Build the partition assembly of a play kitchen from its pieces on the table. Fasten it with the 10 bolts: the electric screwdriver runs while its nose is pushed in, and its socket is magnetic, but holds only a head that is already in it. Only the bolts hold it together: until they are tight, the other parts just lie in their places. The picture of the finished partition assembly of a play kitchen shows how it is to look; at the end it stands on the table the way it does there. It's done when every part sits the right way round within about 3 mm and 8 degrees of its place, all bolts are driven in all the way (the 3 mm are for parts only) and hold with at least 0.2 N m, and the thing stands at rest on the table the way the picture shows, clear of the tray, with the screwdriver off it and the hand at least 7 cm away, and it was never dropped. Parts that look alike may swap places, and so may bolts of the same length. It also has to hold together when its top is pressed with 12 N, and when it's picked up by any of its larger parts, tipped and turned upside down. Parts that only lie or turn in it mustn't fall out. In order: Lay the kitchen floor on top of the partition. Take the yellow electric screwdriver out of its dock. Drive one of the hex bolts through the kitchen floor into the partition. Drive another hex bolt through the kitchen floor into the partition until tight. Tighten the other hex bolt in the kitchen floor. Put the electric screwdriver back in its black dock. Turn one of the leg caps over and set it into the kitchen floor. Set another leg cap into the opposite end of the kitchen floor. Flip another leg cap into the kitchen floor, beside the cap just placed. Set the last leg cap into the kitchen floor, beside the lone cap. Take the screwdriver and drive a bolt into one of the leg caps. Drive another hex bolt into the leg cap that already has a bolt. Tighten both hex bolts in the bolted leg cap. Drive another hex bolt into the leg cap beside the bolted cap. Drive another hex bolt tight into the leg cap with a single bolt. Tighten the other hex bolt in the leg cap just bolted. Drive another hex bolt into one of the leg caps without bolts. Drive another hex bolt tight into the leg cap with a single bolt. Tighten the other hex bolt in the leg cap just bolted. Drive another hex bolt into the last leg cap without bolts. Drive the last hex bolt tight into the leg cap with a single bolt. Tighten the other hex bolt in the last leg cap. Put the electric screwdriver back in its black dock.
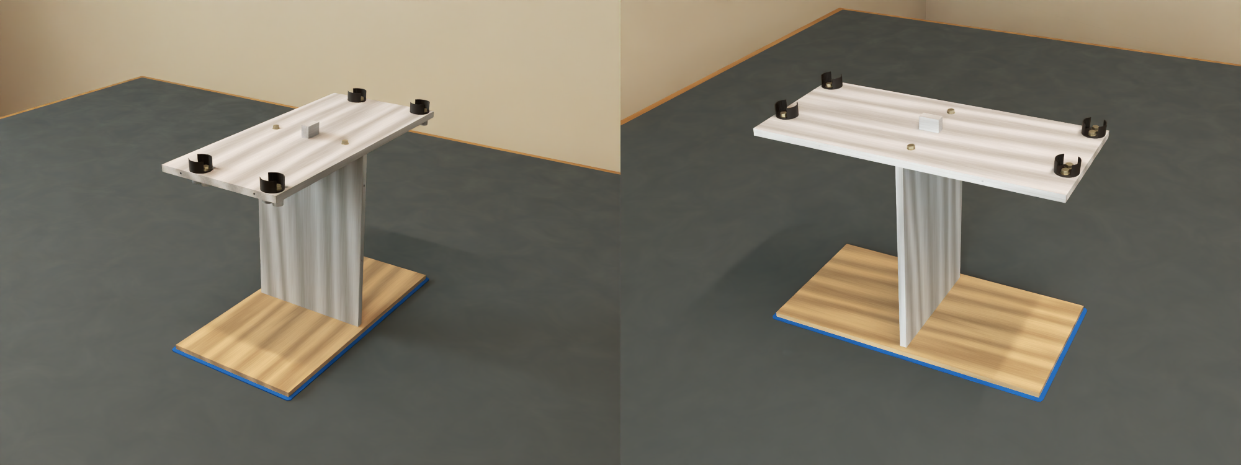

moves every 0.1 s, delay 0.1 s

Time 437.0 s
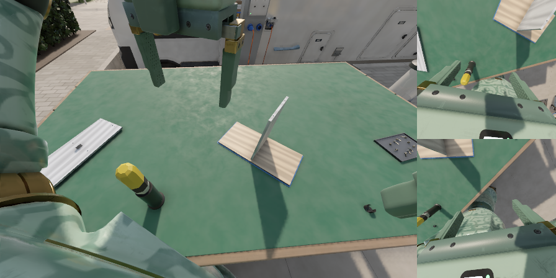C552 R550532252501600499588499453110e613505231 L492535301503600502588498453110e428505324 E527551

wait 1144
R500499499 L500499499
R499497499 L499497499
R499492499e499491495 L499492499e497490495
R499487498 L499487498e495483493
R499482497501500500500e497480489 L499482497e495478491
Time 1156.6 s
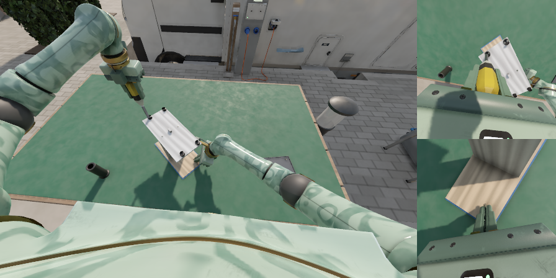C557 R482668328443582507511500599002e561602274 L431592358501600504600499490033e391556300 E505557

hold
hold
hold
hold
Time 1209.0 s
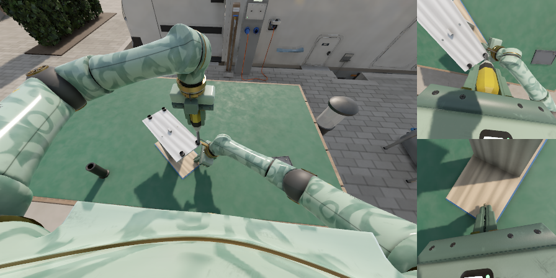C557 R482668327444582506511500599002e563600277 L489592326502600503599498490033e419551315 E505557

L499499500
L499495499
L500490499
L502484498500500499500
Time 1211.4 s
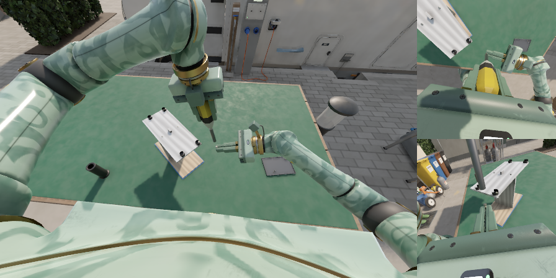C557 R507616316406534509510500600002e605596256 L499577317522597501597478490033e419547315 E505557

hold
hold
R500500500
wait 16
L500501499
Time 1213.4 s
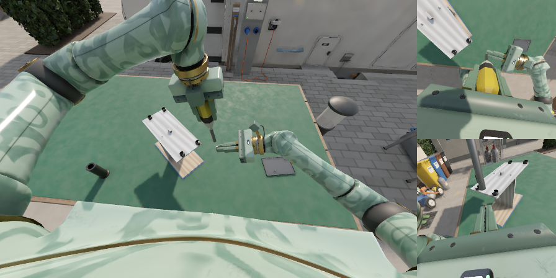C557 R507616316406533510510501599002e605596255 L499577317522597501597478490033e419547315 E505557

L501505498
L503509497
L503512496
L503512496
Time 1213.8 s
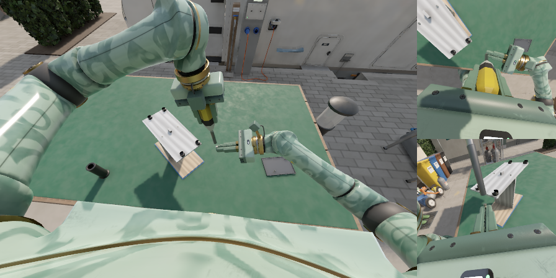C557 R507616316406533510510501599002e605596255 L499580317522597501597478490033e419549315 E505557

L502509496
R500499499 L502505498
L501503499
L500502500
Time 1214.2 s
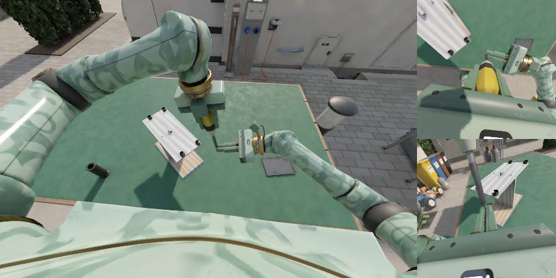C557 R507616316406533510510501599002e605596255 L500584316522597501597478490033e420553315 E505557

L499502499
L499503500
L500503500
L501504501
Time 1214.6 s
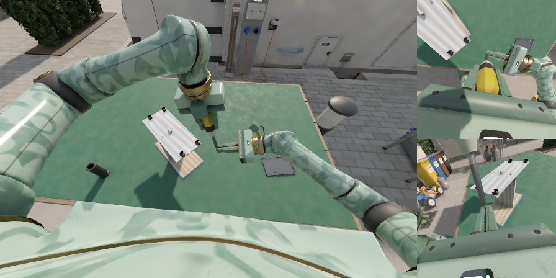C557 R507617316406534510510501599002e605596255 L500585316523597501597477490033e420553314 E505557

hold
L502503500
L502503499
L502504498
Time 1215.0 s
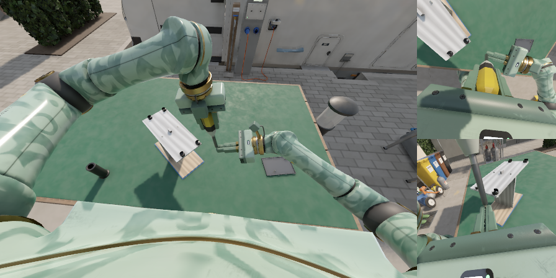C557 R508617316407534510510501599001e605596255 L501585316523597501597478490033e420553314 E505557

L501504498
hold
L500501499500500499500
Le500507499
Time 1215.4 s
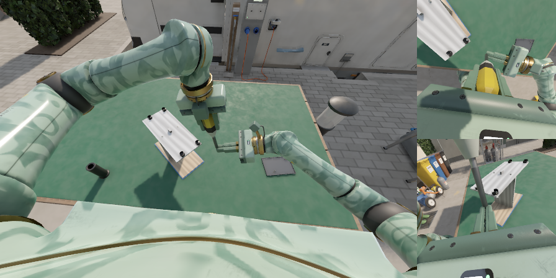C557 R508617316406534510511501599002e605596255 L501586316522597501597478490033e420554314 E505557

L500502499
hold
hold
L500499499
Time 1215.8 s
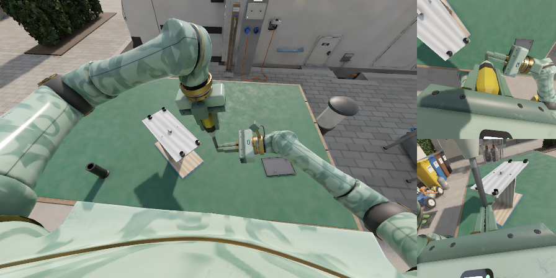C557 R507616316406534510511501599001e605596255 L501586316523597501597477491033e420555314 E505557

L500497499
L500497499
hold
hold
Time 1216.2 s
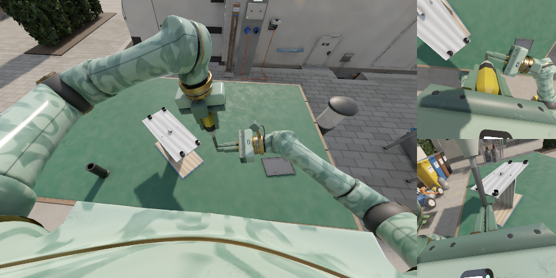C557 R507616316406533510510501599002e605596255 L501585316523597501597478490033e420554314 E505557

hold
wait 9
R500500500500500500515
R500500500500500500508
L500499500
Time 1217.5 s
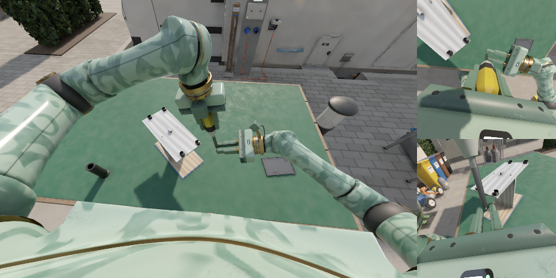C557 R507616316406533510510501599017e605596255 L501585316523597501597477490033e420554314 E505557

L500498500
L500498500
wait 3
L499498499
R500499499
L499497500
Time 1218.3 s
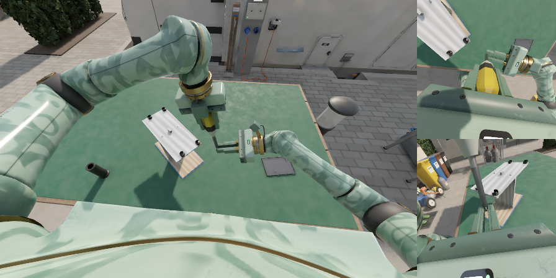C557 R507616316406533510510501599009e605596255 L501585316523597501597477490033e420554314 E505557

R503498499 L499495500
R507497499 L497491500501500501500
R512498498498501499500 L493490503501500503500
R517500497494502498500 L489490509500500505500
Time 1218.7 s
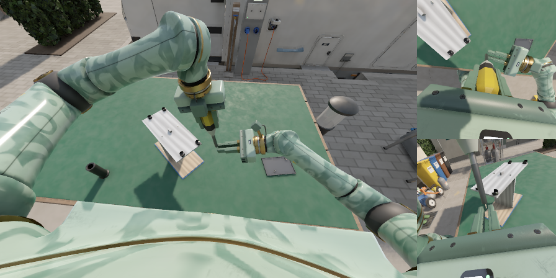C557 R509616316406533510510501599009e606596255 L500583316522597501597478490033e420552314 E505557

R523504497489504495500 L484494515500500507500
R526509498484507492500 L480499520501500510500
R526514499480509490500 L480503520501500511500
R526516499477511489500 L483505516501500509500
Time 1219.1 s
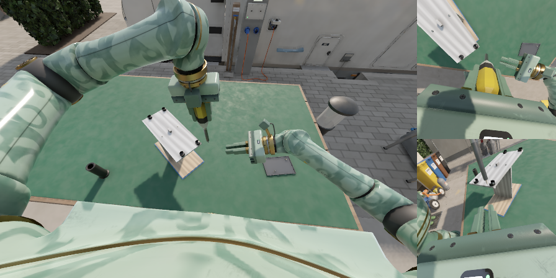C557 R519618315410543510519518597009e614588254 L493582323510599502599490490032e418545315 E505557

R528518499476513488500 L489505510501500506500e500500500
R529519499477514487500 L493503505
R529519499478515487500 L497501501501500501500
R528518499478517487500
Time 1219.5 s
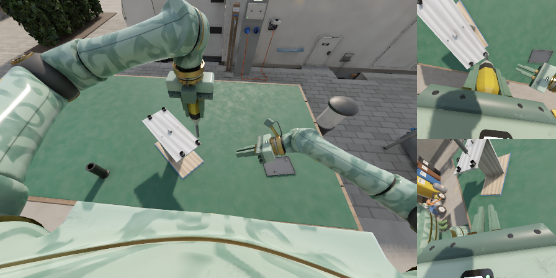C557 R529625315420559509539540583009e619583255 L488584327503600503599497490033e418545315 E505557

R528518499479518487500
R529517499480519487500
R529517498481520487500
R528518498482521487500
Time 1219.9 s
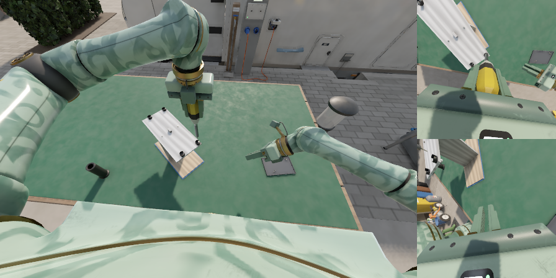C557 R541633315434575507565552555009e622577256 L488584327502600503599498490033e418545315 E505557

R528518498483522486500
R529517499484522486500
R530516499486523486500
R530517499487524486500
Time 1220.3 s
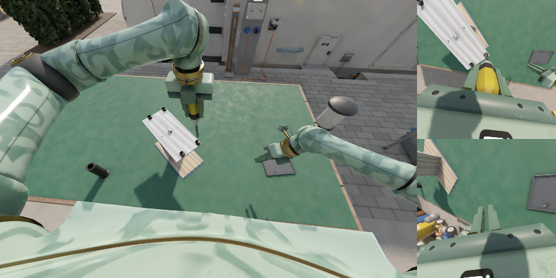C557 R554640314452588505587546518009e624574257 L488584327502600503599498490033e418545315 E505557

R530517499489525486500
R530518499490525486500
R530517500491525486500
R529517499493526486500
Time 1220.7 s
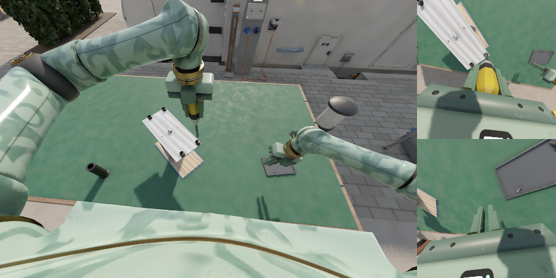C557 R568649314475597502593525474009e623573258 L488584327502600503599498490033e418545315 E505557

R528517499494526486500
R526517498495524487500
R522516499497520489500
R517515499498515491500
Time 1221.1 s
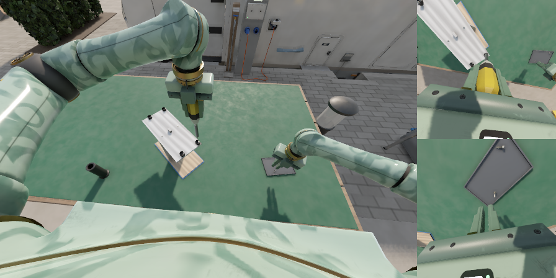C557 R578655313492600500583507444009e622574259 L488584327502600503599498490033e418545315 E505557

R510512499499510494500
R504508499
R501504499
hold
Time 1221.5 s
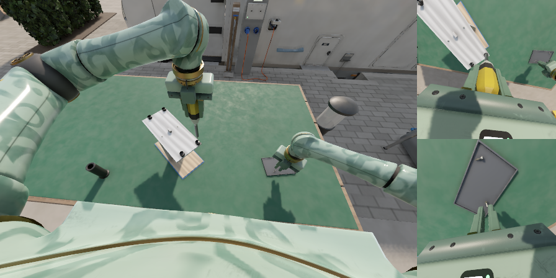C557 R583661313501600499573499432009e621576260 L488584327502600503599498490033e418545315 E505557

hold
hold
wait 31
R499502499500501500490 L500500498
R499506499 L499503496
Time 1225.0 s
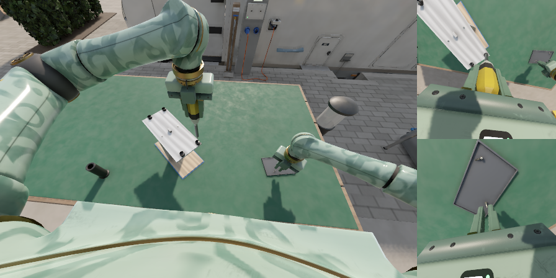C557 R583661313501600499573499431008e621576260 L488584327503600503599498490033e418545315 E505557

R498511498 L498505494
R498514496 L497507492
R498514496 L497507493
R499510498 L498505495
